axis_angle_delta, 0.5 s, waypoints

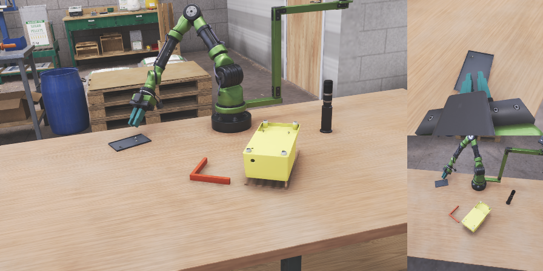R -11 -404 70, 52 -51 -68, -70 -71 0, 14. Camera 1510 -410 604, -91 17 -38, 21 97 -7

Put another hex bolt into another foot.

position: -0.2 0.0 -1.6; rotation: 0.29 0.91 -0.28 0.5
